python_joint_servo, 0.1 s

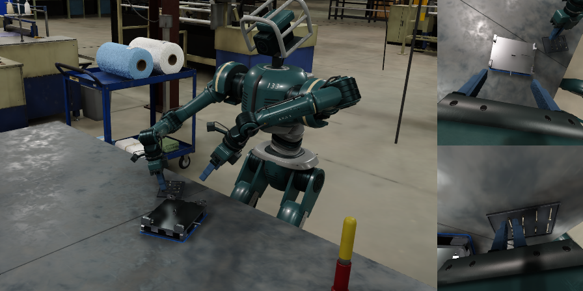R joints 39 38 -45 93 -113 100 84, 432 -208 30, -18 18 -97, -71 -70 0, 12. L joints -59 138 49 97 134 -41 -40, 523 139 231, 19 -52 -83, -94 -35 0, 90. Torso joints 374. Base. Camera 1497 1092 816, -68 -65 -34, -70 72 3
right.servo_j([0.678, 0.669, -0.782, 1.630, -1.969, 1.740, 1.466])
right.gripper.move(0.012)
left.servo_j([-1.026, 2.404, 0.853, 1.697, 2.332, -0.716, -0.692])
left.gripper.move(0.090)
torso.move(0.374)
base.move(0.000, 0.000, 0.000)

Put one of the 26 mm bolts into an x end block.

right.servo_j([0.677, 0.659, -0.795, 1.605, -1.981, 1.727, 1.448])
